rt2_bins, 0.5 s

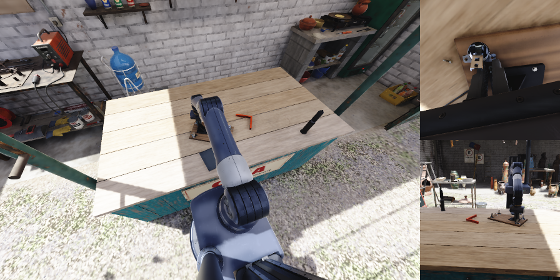R 709 -10 793, 0 0 -100, -35 -94 0, 10. Base. Camera 11 131 1604, 54 -18 -82, -31 -95 0

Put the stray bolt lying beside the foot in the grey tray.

0 128 128 128 128 128 128 252 128 128 128
